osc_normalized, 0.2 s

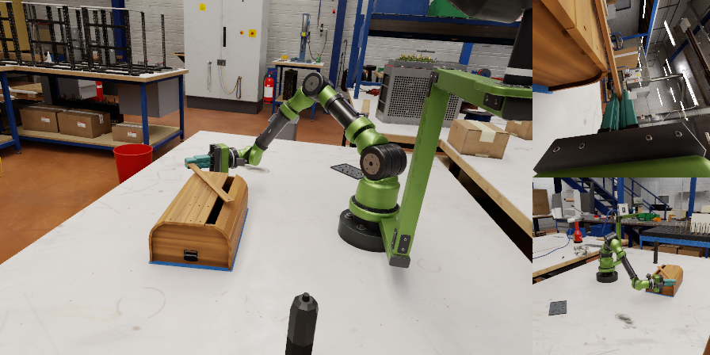R 549 -73 119, 76 65 0, 0 0 100, 6. Camera 163 890 493, 14 -92 -37, -98 -18 7

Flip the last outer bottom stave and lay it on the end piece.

[-0.013, 0.007, 0.075, 0.057, 0.072, 0.006, 1.00]
